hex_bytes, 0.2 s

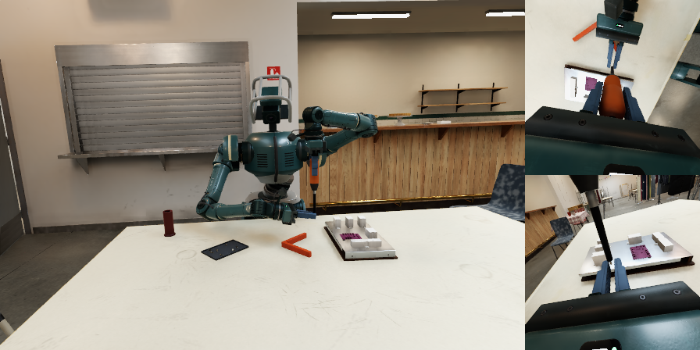R 179 369 1130, 98 18 6, 6 0 -100, 9. L 186 197 1131, 0 100 1, -1 -1 100, 34. Base. Camera 467, -1 18 98, 100 4 0

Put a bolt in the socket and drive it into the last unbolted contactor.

800800800800800800DBF7FF8007F7800800800FF0800800800
